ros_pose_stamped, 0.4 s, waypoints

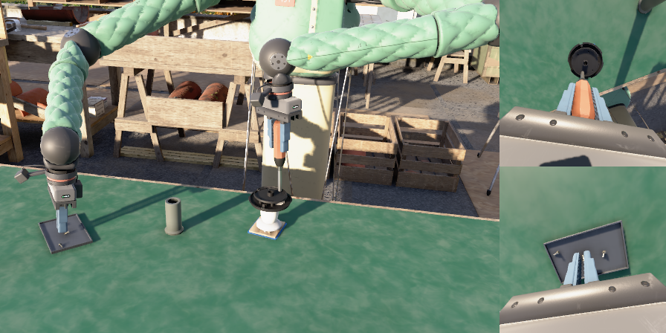R 853 -479 29, 8 -9 -99, -77 -64 0, 7. L 679 20 226, 2 6 -100, -63 -77 -6, 29. Base. Camera 1753 145 668, -89 -16 -42, -19 98 3
right_pose: {position: {x: 0.8532, y: -0.4794, z: 0.0287}, orientation: {x: 0.905, y: -0.422, z: 0.054, w: 0.024}}
right_gripper: {position: 0.0071}
left_pose: {position: {x: 0.6793, y: 0.0203, z: 0.2260}, orientation: {x: -0.941, y: 0.336, z: 0.003, w: 0.032}}
left_gripper: {position: 0.0286}
base: {forward: 0.0000, left: 0.0000, turn_left: 0.000}

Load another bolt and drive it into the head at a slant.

right_pose: {position: {x: 0.8534, y: -0.4800, z: 0.0280}, orientation: {x: 0.905, y: -0.422, z: 0.054, w: 0.024}}
right_gripper: {position: 0.0086}
left_pose: {position: {x: 0.6740, y: -0.0084, z: 0.2208}, orientation: {x: -0.931, y: 0.333, z: 0.016, w: 0.150}}
left_gripper: {position: 0.0000}
